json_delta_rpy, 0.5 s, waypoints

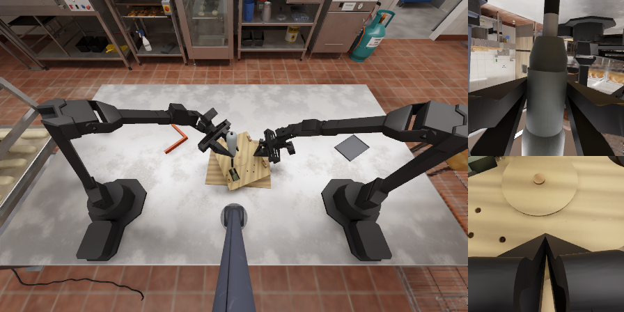R 260 -99 809, -3 58 -82, 100 4 0, 0. L 202 2 934, -63 -76 -18, 77 -63 0, 29. Head 0 60. Camera -93 0 1412, 50 0 -87, 0 -100 0

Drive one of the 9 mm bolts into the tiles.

{"right": {"position": {"x": 0.0, "y": 0.0, "z": 0.1}}, "left": {"grip": 0.29}}
